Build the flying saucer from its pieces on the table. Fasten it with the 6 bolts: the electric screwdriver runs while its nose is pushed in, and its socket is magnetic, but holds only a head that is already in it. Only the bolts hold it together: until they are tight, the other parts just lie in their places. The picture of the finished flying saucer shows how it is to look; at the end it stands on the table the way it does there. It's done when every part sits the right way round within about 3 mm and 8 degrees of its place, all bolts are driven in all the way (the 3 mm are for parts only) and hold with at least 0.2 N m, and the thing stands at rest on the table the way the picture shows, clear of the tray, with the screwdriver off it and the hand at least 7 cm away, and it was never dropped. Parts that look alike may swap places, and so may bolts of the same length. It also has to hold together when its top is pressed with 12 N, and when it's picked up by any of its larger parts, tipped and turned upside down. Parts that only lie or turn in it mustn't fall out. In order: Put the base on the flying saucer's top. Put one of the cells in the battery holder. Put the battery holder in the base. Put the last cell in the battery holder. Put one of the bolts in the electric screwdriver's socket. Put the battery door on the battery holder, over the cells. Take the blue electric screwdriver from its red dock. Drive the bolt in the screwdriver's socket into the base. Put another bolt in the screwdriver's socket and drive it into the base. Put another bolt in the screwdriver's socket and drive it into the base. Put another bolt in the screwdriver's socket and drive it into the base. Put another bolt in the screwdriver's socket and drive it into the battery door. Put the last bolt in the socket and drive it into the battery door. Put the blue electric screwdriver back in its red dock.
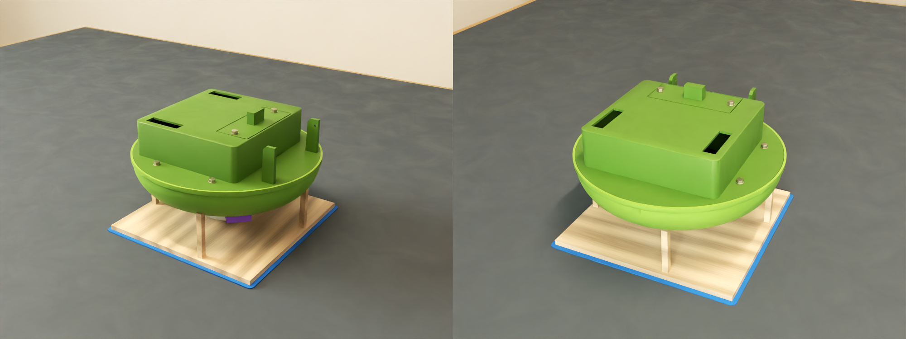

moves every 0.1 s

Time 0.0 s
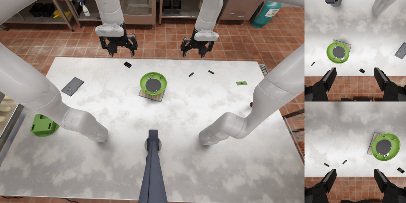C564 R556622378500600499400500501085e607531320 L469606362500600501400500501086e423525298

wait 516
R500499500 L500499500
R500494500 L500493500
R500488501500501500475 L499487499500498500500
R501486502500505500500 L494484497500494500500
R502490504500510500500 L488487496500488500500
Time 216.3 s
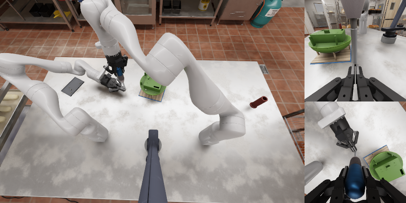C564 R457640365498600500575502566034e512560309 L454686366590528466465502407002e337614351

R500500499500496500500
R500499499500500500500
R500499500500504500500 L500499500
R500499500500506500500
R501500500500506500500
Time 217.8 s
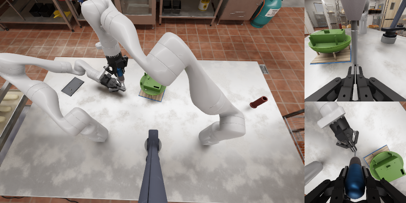C564 R457641365498600500576502565034e513559308 L454686366590528466465502407002e337614351

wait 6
L500500500500500500514
L500500500500500500505
hold
hold
hold
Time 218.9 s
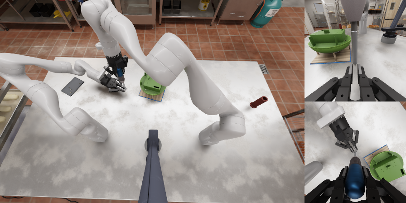C564 R457641365498600500576501565034e512559309 L454686366590528466465502407011e337614351

hold
hold
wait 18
R500498501 L499500500
R500493501 L495498502
R501486501 L488496504
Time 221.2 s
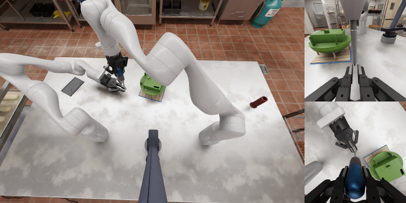C564 R457640365498600500576501565034e513559309 L453686366590528466464502407011e337614350

R505478502 L479495507499499501500
R510472505500498500500 L471495508499498504503
R522471509500496500500 L462496509498497509503
R531474512500495500500 L457497507496495514503
R538477516500495500500e520482502 L452499506495493519496
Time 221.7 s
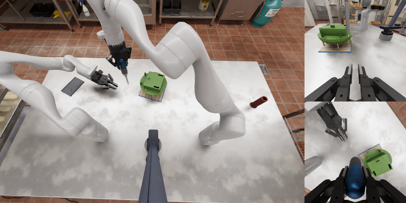C564 R465628369498600500572501569034e519553311 L436684370587538470470494405014e336602343

R539480517499494500500 L449501504495492522500
R540485518500494500500 L448501503494491523500
R542491518500494500500 L448500503494491523500
R543495517500494500500 L448500504494491524500
R544496517500495500500 L448501504494491524500
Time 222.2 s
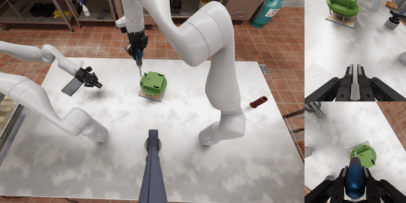C564 R484621377498600500565502576034e531545313 L411684371572565477489477403010e344574334

R543496517500495499500e518490503 L447501504496490523500
R542497518500494499500 L445500504497489523500
R543499518500494499500 L445501504499487522500
R544500518500494500500 L448502504501486521500
R538504515500495500500 L448503503502485521500
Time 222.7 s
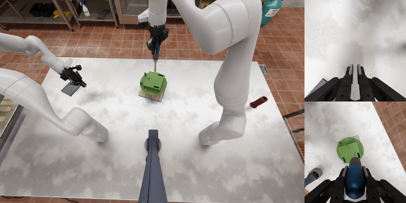C564 R509621388498600500556501583034e541540316 L380684373542590486525474407010e356558329

R530509512500496500500 L448501504502485521500
R516518506e501500502 L447501505502485521500
R506526502 L448501506502485521500
R500526500 L452504505502486520500
R499519500 L458507503502488517500
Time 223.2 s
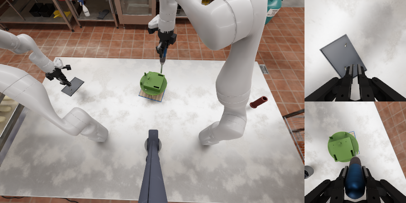C564 R518630391498600499553502585034e542540318 L355685375513599495554489416010e367549328

R500509500 L470514501502492513500
L482518501501495509500
L494519500
L498516500
L500510500
